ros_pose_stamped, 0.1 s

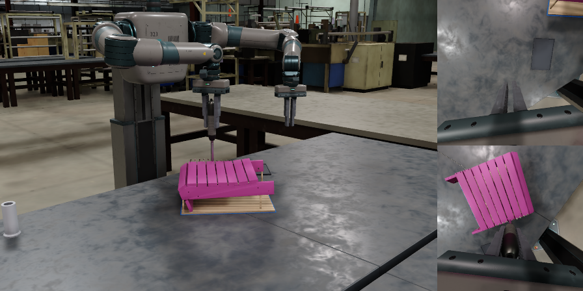R 508 -74 242, 0 0 -100, -92 -38 0, 30. L 505 379 181, 0 0 -100, -48 -88 0, 12. Base. Camera 1766 -1172 582, -72 65 -24, 67 74 -1
right_pose: {position: {x: 0.5078, y: -0.0743, z: 0.2417}, orientation: {x: -0.831, y: 0.556, z: 0.001, w: 0.001}}
right_gripper: {position: 0.0300}
left_pose: {position: {x: 0.5048, y: 0.3790, z: 0.1806}, orientation: {x: 0.969, y: -0.246, z: 0.000, w: 0.002}}
left_gripper: {position: 0.0121}
base: {forward: 0.0000, left: 0.0000, turn_left: 0.000}

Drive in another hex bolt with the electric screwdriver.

right_pose: {position: {x: 0.5077, y: -0.0741, z: 0.2382}, orientation: {x: -0.831, y: 0.557, z: 0.000, w: 0.003}}
right_gripper: {position: 0.0003}
left_pose: {position: {x: 0.5051, y: 0.3792, z: 0.1803}, orientation: {x: 0.969, y: -0.246, z: 0.000, w: 0.002}}
base: {forward: 0.0000, left: -0.0001, turn_left: 0.000}
